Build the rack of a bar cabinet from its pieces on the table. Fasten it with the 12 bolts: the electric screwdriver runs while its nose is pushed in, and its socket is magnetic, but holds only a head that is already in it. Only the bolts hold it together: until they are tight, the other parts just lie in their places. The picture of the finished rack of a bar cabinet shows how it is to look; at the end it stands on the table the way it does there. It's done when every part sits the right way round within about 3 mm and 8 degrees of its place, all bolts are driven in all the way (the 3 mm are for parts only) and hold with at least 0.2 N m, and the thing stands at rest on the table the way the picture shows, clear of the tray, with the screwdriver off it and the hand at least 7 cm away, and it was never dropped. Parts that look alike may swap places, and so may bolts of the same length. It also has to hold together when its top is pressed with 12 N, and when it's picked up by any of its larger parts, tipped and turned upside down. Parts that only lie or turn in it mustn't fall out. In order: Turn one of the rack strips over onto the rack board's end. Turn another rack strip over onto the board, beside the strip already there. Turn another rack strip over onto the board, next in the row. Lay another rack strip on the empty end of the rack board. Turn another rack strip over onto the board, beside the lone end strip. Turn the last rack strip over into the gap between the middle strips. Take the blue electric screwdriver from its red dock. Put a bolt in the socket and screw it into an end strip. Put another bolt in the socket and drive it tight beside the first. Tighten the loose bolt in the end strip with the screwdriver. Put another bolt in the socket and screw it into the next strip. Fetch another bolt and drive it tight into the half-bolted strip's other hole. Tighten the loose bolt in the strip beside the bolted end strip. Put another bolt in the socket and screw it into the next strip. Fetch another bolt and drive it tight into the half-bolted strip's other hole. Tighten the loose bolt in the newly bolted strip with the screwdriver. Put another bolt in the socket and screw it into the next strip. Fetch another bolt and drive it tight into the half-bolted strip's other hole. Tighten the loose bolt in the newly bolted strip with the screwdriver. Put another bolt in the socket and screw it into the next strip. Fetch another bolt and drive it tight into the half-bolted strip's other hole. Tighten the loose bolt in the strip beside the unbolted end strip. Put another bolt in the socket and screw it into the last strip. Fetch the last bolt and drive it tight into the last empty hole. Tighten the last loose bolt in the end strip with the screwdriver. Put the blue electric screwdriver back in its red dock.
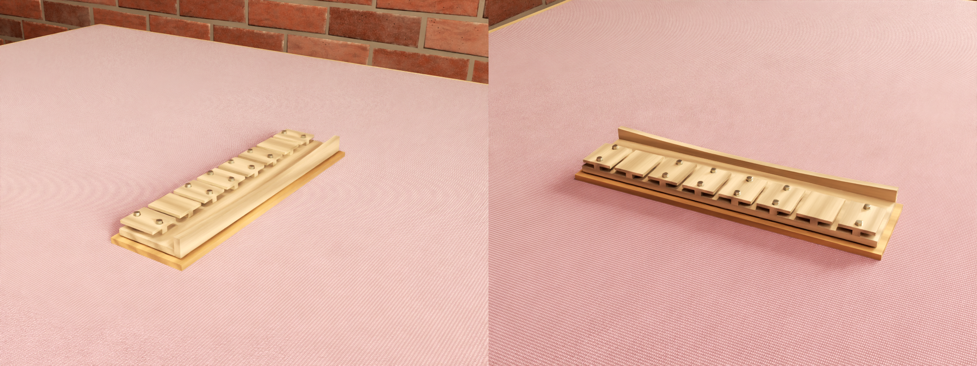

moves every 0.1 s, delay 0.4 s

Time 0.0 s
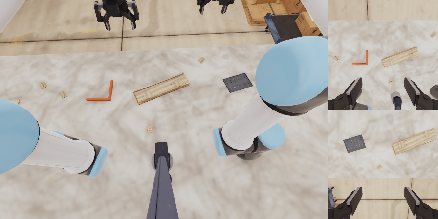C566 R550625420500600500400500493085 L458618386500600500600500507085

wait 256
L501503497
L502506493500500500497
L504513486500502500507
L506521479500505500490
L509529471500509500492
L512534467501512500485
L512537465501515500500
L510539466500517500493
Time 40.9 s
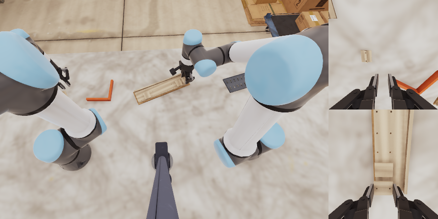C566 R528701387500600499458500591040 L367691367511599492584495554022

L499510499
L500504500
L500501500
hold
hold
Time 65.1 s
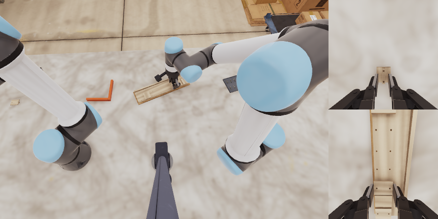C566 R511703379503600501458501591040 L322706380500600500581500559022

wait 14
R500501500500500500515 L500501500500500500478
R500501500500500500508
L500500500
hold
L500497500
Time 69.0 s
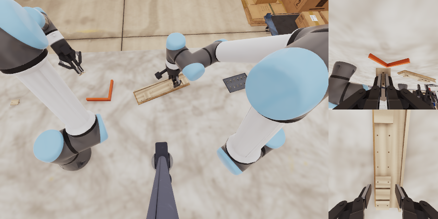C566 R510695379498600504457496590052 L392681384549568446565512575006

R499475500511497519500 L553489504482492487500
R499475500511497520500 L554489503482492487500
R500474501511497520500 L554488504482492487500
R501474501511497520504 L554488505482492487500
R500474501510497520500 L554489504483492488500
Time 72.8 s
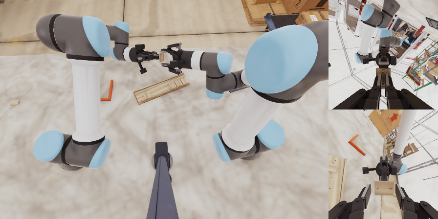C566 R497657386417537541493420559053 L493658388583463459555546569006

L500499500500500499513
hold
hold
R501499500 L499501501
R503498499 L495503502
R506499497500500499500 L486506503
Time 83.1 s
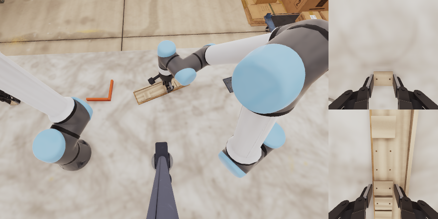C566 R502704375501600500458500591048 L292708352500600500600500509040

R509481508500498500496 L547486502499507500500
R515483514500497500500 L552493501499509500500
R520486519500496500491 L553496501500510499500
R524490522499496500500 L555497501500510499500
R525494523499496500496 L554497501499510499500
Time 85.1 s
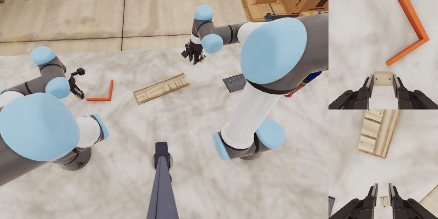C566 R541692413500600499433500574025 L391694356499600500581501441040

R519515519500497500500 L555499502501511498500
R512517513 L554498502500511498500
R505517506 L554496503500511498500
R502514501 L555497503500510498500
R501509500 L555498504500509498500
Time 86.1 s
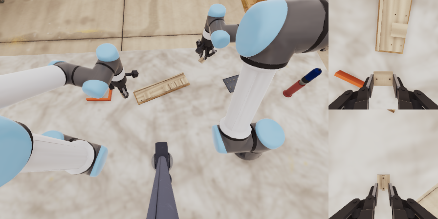C566 R558703429499600499426500567022 L450692358499600500549501413040

L502514501
L500508501
hold
hold
hold
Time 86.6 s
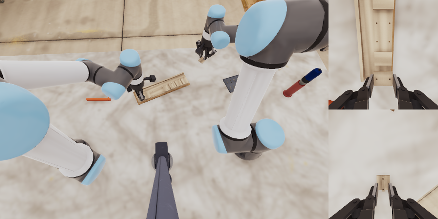C566 R558703429500600500426500567022 L466700358500600500542500409040

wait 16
R500502500 L500501500
R500506499 L500503500
R500509499 L500504500
R500508500 L500503500
R500505500
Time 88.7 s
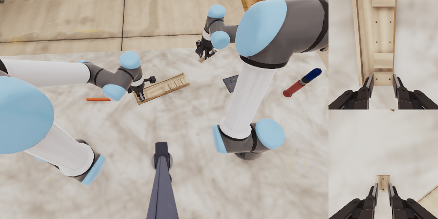C566 R558703429500600499426500567022 L466703359500600500542500409040

R500502500 L500501500
hold
hold
hold
hold
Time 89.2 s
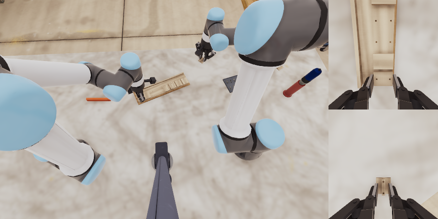C566 R558707429500600499426500567022 L466704359500600500542500409040

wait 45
R500500500500499500478 L500500500500500500514
L500500500500500500508
hold
hold
R500497500 L500499500
R499492500 L500496500
R496482498497502501500 L500490500
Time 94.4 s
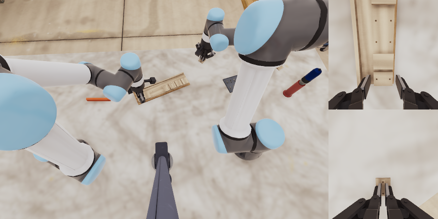C566 R558707429500600500425500566007 L466704359500600500542500409055

R492472495491504503500 L500484500
R485468489483507506500 L501479501502501498504
R477470483476510508500 L502473504506503494500
R472473480472512510500 L504469507510504490500
R471478480471512511500 L507468510513505486500
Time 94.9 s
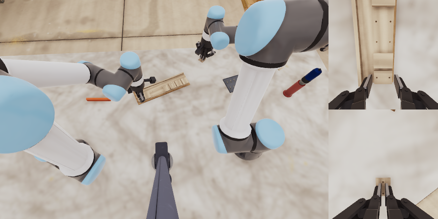C566 R557703428499600498426501567006 L466702359500600500542500409048

R472482481471512511500 L509469512514506485500
R472483481470512511500 L510470513515506484500
R473483481470512511500 L511472512516506484500
R473483482470512511500 L510474511516506484500
R473484483471513511500 L510475511515506484500
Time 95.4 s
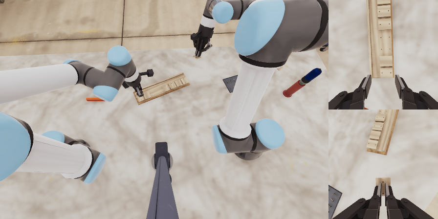C566 R545688420482590460438520575006 L468687362515598514537507407052

R474484483470513511500 L509474512515506483500
R475484484471512511500 L509474511515506483504
R474484484471512511500 L510472512516506483500
R473484484471513511500 L513473514516506483497
R472484484471513511500 L518475517515506483500
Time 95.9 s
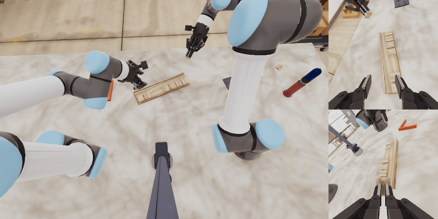C566 R532679410458558430447547571006 L473673367542584536532523408052

R471482482470512511500 L521482519513505485500
R469480481470512511500 L524492519510504489500
R468481481473512510500 L523500517507503492500
R471483482477510509500 L518504513
R476487486484507506500 L513506509
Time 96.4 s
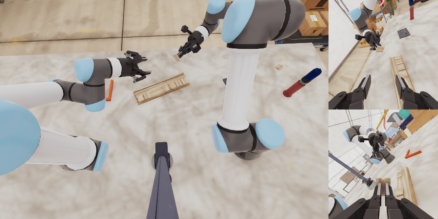C566 R516670400432504426451572549006 L480656375569551551532541415054

R482492490492503503500 L510506506
R490497494 L507504505
R496499498 L505503503
L503502502
R500500500
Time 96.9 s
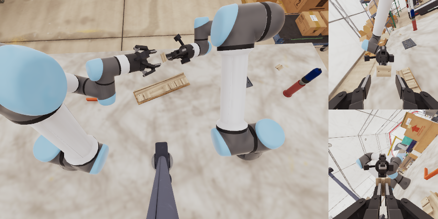C566 R500660390423464448446580525006 L491655383576538552533547418054

L500500501
hold
hold
hold
hold
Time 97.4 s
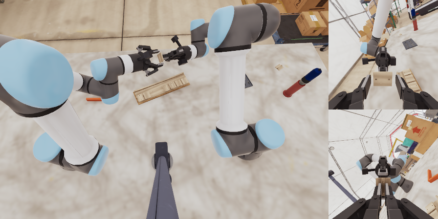C566 R497659388423462449445580523006 L493657385577537552533547418054

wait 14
L500500500500500500476
hold
hold
hold
R500500500500500500514
hold
hold
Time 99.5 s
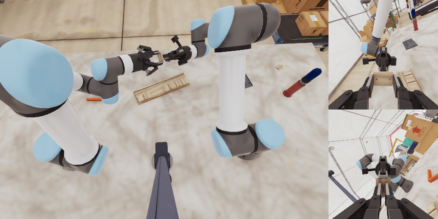C566 R498659388423462449445580523007 L493656385577537552533547418040

hold
R501500500
R504502502 L498499499
R510504505501500500500 L495498497
R522508509503499499500 L491499494499500501500
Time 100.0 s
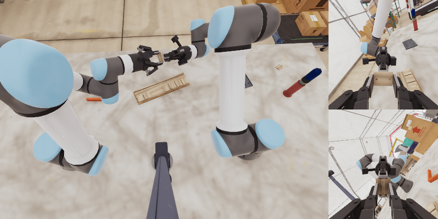C566 R498659388423462449445580523021 L493656385577537552533547418040

R533510510505498497500 L490503491497499503500
R543510509508497496500 L491511488493497507500
R549510508511496494500 L492518488489496511500
R551510507513495493500 L493522488487495514500
R552509506515494493500 L495523488486495515500
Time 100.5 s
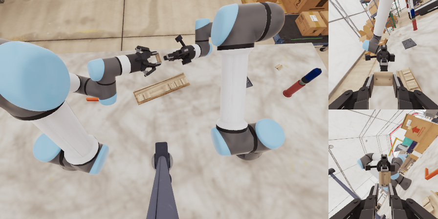C566 R505662391423465447446580525021 L490656383576538552533546418040

R551509505516493492500 L496522489486495515500
R551510505516493491500 L496520490486494515500
R552511505517493491500 L497520491486494516500
R552511505518493491500 L498520491486495515500
R552510506518492491500 L498519491486495515500
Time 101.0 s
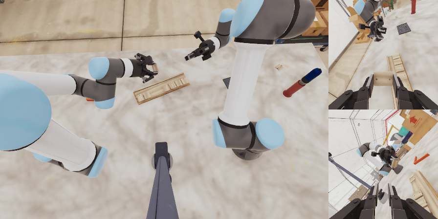C566 R532667396425485436451578539021 L487667377562563546531534411040

R552509507519492491500 L497519492486495515500
R553510507519492490500 L497521492486495515500
R554510507519492490500 L497522492486494514500
R554510507519492490500 L498522492486494514500
R554510507520491490500 L499523492487495514500
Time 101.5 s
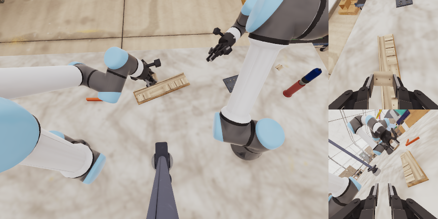C566 R561673399434519428457570557021 L485678372537588531533519407040

R553509506520491490500 L499524493488496513500
R552508506519492490500 L499524495490496510500
R553508507519492490500 L499521497494497506500
R553509507519492490500 L500518498497499503500
R553509507519492490500 L501513500
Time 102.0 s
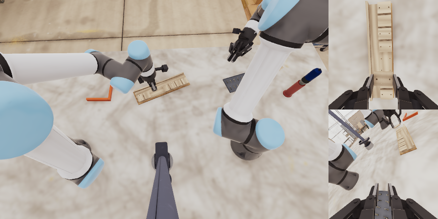C566 R591679403450555433459553574021 L484691368509599509539504408040

R554508508519492490500 L501509500
R554507508519492490500 L500506500
R555507507518493490500 L500505500
R553509507517493491500
R552509508516493491504
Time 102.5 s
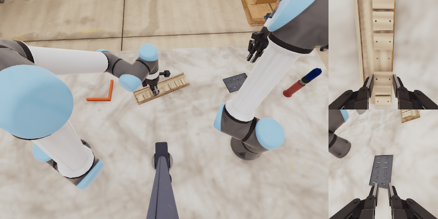C566 R620684407469582452456532584021 L484701367500600500542500409040

R553510509515494491500
R553510509515494492496
R551513508514494493500
R548517507512495493500
R537523505509496494500
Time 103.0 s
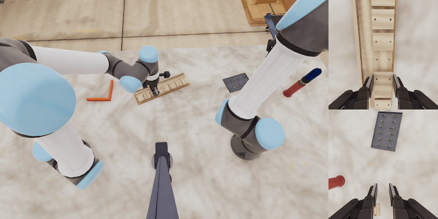C566 R647688412485596475450514585026 L484703367501600500542500409040

R525526503507497496500
R510523502
R502516501
R499508500
hold
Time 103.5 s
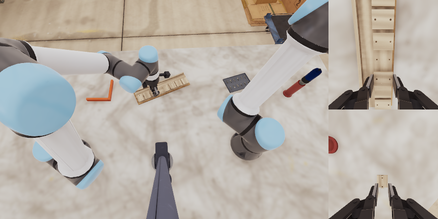C566 R673696416498600497443502582022 L484703367501600500542500409040

hold
hold
hold
hold
hold
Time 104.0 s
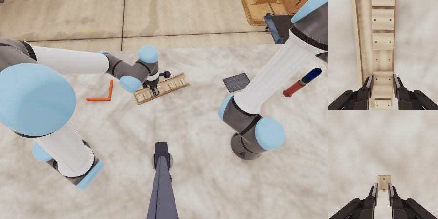C566 R676703416500600500442500582022 L484703367500600500542500409040

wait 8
R500502501 L500501500
R500506501 L500503500501500500500
R499509500 L500504501
R499507500
R499506500 L500501500
hold
hold
hold
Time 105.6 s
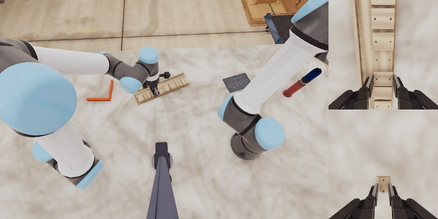C566 R676705416500600500442500582022 L484704367500600501542501409040

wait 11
L500501501500500500515
L500501501500500500508
L500500500
L500496499
L500492499
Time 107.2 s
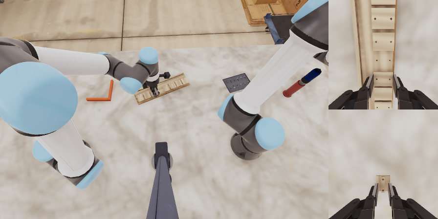C566 R677705417501600501442500582022 L484704367501600501542501409040

L498484500
L494476501500500499500
L484470503500500498500
L471470504500500496500
L463473507499500495500
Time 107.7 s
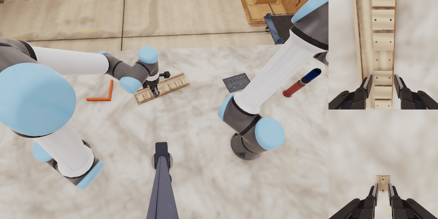C566 R677705417501600501442500582022 L484703367501600501542501409048

L458475509499500495500
L456478509500500494500
L455481509500500494500
L454482509499500494500
L454481508499500494500
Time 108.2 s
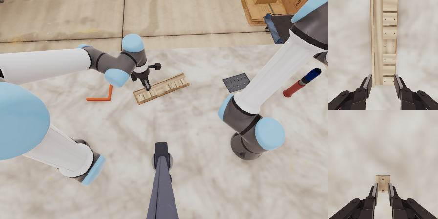C566 R677705417501600501442500582022 L473687369507600502542499409048

L455481507500500494500
L455481508500500494500
L454481508499500494500
L455480508499500495500
L459481508499500496500
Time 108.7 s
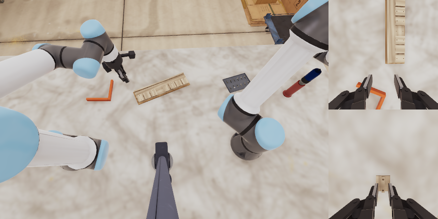C566 R677705417501600501442500582022 L448676373520598502541493409048

L462483508499501497500
L470488506499501498500
L480493504499500499500
L490496503
L496499501
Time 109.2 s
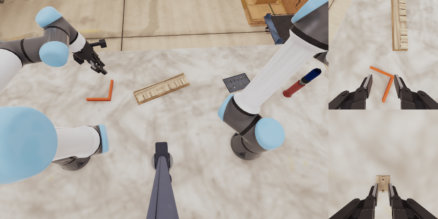C566 R677705417501600501442500582022 L424665377532595503540489409048

L500500500500500500500
hold
hold
hold
hold
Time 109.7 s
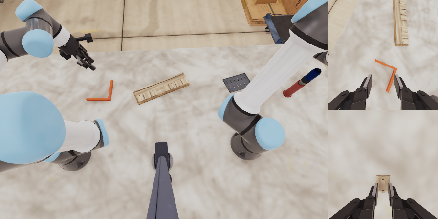C566 R677705417501600501442500582022 L414661379534594502540487409048

hold
hold
hold
hold
hold
hold
hold
R497508498
R497509497
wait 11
R497510497
hold
R496510497
hold
hold
hold
hold
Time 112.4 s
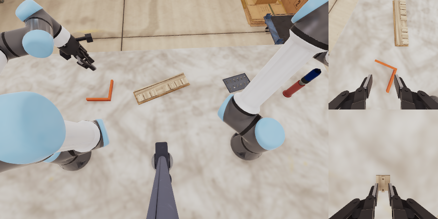C566 R677705417501600501442500582022 L414661379535594502540487409048

hold
hold
hold
hold
R497511497
hold
hold
R500502500500500500500
hold
R499503499
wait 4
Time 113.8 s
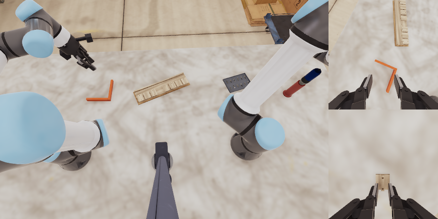C566 R677705418502600502442499582022 L414661379535594502540487409048

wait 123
R498501499499500502500
R498499499498500503500
R500496500497500504500
R500497499495500506500
R500500499494500507500
R500501500495500507500
R500501500496500506500
R501501499496500505500
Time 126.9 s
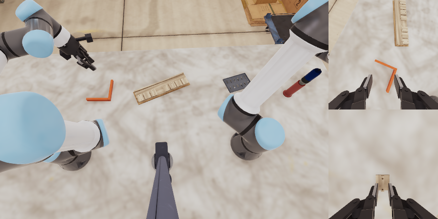C566 R676704417498600499442499582022 L414661379535594502540487409048

hold
R500500500499500502500
hold
R500500500500500500500
hold
